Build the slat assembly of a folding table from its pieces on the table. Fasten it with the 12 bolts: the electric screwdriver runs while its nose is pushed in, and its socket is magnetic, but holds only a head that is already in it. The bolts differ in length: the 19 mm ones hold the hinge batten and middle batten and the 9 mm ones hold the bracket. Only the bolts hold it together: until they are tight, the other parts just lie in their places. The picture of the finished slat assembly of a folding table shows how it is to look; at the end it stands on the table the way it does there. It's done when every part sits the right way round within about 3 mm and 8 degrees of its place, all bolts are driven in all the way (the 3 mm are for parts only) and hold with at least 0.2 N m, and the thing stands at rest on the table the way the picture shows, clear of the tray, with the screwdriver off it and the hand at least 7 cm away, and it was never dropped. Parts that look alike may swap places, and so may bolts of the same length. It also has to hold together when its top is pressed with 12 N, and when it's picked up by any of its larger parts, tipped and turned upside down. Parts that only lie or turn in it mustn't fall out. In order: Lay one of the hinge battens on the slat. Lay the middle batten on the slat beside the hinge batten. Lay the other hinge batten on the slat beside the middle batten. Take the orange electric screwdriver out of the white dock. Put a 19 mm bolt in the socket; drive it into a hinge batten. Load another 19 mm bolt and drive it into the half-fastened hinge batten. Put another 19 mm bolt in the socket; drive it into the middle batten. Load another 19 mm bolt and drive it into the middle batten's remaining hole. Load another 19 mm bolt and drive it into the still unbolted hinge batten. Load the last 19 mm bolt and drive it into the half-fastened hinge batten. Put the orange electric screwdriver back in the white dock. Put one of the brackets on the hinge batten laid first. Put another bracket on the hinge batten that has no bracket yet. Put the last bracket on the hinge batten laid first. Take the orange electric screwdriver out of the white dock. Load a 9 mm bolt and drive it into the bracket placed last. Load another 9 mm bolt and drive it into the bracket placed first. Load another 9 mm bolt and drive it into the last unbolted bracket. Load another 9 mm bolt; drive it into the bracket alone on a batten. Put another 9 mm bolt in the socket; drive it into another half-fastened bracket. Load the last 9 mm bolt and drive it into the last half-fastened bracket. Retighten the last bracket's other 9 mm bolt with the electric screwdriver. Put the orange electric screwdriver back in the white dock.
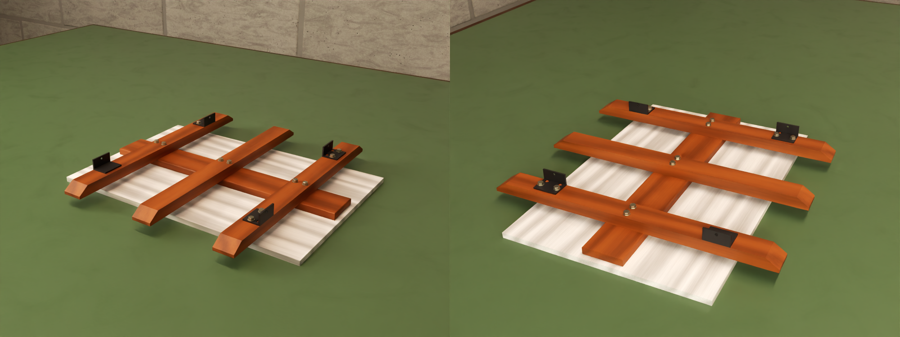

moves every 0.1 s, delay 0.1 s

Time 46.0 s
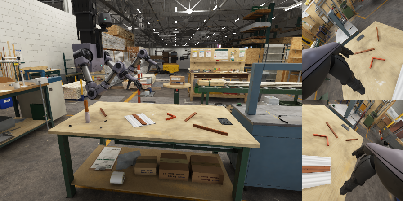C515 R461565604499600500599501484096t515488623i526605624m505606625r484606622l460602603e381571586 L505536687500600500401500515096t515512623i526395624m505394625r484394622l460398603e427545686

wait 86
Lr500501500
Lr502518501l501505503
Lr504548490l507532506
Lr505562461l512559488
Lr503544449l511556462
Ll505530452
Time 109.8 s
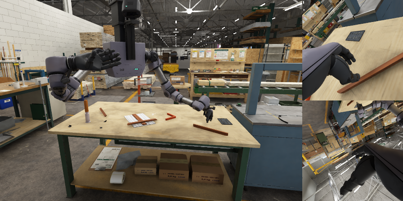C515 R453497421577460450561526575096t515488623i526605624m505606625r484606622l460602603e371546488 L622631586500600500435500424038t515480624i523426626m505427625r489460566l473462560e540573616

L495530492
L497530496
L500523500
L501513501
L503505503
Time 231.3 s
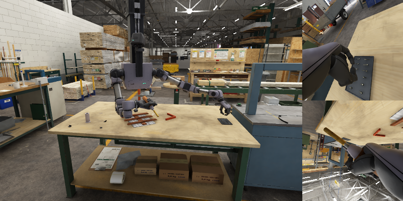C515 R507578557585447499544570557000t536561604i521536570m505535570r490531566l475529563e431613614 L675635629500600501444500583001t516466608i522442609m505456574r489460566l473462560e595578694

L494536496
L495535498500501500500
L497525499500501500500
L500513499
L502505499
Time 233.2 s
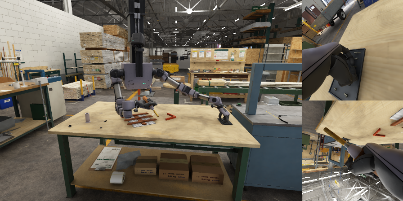C515 R507578557585447499544570557000t536561604i521536570m505535570r490531566l475529563e431613614 L674652627500600500446499584001t516466608i522442609m505456574r489460566l473462560e591585684

Lt500497499i500502499m500500499r500500499l500500499
Lt500494498i499505497m500500497r500500497l500500497
Lt500493498i499506497
Li500504498m500500497r500500497
L500500500i500503500m500500497r500500497l500500498
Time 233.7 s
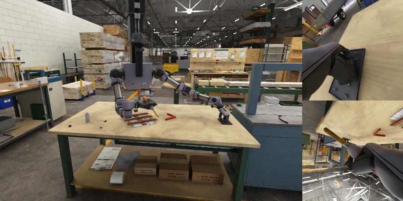C515 R507578557585447499544570557000t536561604i521536570m505535570r490531566l475529563e431613614 L674652627500600500446499584000t516460607i521447607m505456572r489460564l473462557e591585684

Lt501496498i500503499m500500497r500500497l500500498
Li500504499m500500497r500500497l500500498
Lt501495498m500500497r500499497l500500498
Lm500500497l500499498
Li500505498m500500497r500499497l500499498
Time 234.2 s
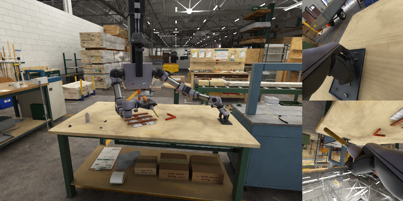C515 R507578557585447499544570557000t536561604i521536570m505535570r490531566l475529563e431613614 L674652627500600501446499584000t516460607i521447608m505456567r488459559l473462554e591585684

Lm500500497l500499498
Lm500499498r500499498l500499498
Lt501496499
Lt501497499i500503498r500499500
Lt501498499m500500502r500500502l500500501
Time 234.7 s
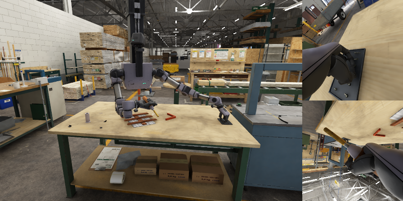C515 R507578557585447499544570557000t536561604i521536570m505535570r490531566l475529563e431613614 L674652627500600501446499584000t515459607i521448609m505455563r488458556l472460551e591585684

Rm500511488 Ll500500502
Lt501498500m500501503r500501502
Lr500501502
Ll500501501
hold
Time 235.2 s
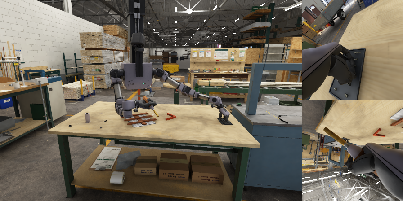C515 R507578557585447499544570557000t536561604i521536570m505535570r490531566l475529563e431613614 L674652627500600501446499584000t515459607i521448609m505456566r488458558l472460553e591585684

hold
L500497499
L500484499
L497472496
L488468489
